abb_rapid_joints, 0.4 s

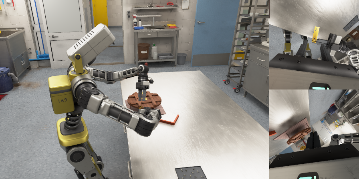R joints 66 44 -95 95 143 -40 116, 399 -15 157, -13 89 -43, -91 5 40, 1. L joints 60 21 -50 87 -95 101 62, 441 34 231, -23 -43 -87, 12 -90 41, 45. Torso joints 448. Base. Camera -93 -1189 926, 33 84 -42, 93 -37 -1
T_ROB_R: MoveAbsJ [65.9,43.6,-94.7,94.9,143.2,-40.2,116.0], vmax, fine, tool0;
T_ROB_R: g_MoveTo 1.4;
T_ROB_L: MoveAbsJ [59.7,21.0,-49.9,87.1,-94.6,100.9,61.6], vmax, fine, tool0;
T_ROB_L: g_MoveTo 44.6;
Set_torso [447.9];
Set_base [0.0,0.0,0.0];

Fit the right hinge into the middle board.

T_ROB_R: MoveAbsJ [64.1,43.2,-92.6,94.8,142.6,-39.7,122.2], vmax, fine, tool0;
T_ROB_R: g_MoveTo 2.2;
